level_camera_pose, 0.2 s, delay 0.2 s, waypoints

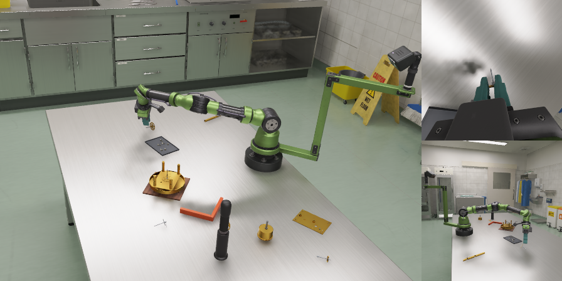R -249 1028 1954, 4 90 43, 11 -43 90, 14. Camera 1079, 3 50 87, 100 -7 0
R438757739504590543511457590014

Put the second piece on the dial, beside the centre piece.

R438758739503590543511457590009
